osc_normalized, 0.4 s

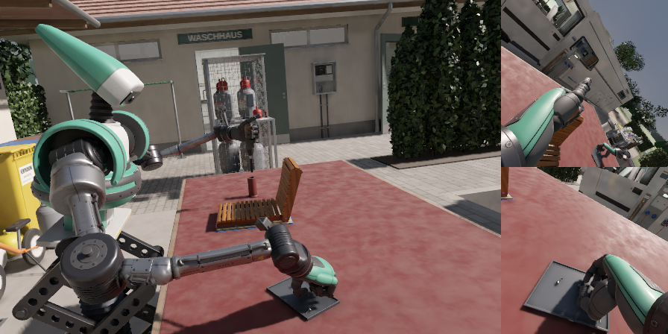R 547 -357 9, -10 30 -95, 95 32 0, 0, tips 18 36 107, 18 58 108, 7 43 74, -10 40 66, -21 39 59. L 530 282 317, 0 -100 1, -100 0 0, 0, tips 67 -95 79, 22 -49 81, 5 -46 80, -12 -43 79, -29 -51 80. Base. Camera 358 -1040 481, 12 97 -22, 99 -14 -9

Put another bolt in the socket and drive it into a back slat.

[0.003, -0.001, -0.016, 0.000, 0.000, 0.000, 0.99, 0.000, 0.000, 0.000, 0.000, 0.000, 0.000, 0.000, 0.000, 0.000, 0.000, 0.000, 0.000, 0.000, 0.000, 0.000, 0.000, 0.000, 0.000, 0.000, 0.000, 0.000, 1.00, 0.000, 0.000, 0.000, 0.000, 0.000, 0.000, 0.000, 0.000, 0.000, 0.000, 0.000, 0.000, 0.000, 0.000, 0.000, 0.000, 0.000, 0.000]
